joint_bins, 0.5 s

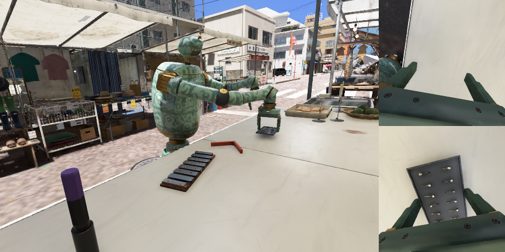R joints 84 -8 -64 43 94 -115 5, 615 14 46, 0 0 -100, -98 19 0, 96. L joints 49 67 -29 109 107 -114 -35, 504 412 103, 21 0 -98, 96 -18 20, 105. Torso joints 224. Base. Camera 702 -1169 374, -44 86 -25, 90 44 -5

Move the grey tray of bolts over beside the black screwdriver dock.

129 129 129 131 130 125 131 198 128 128 128 128 128 128 128 242 128 128 128 128
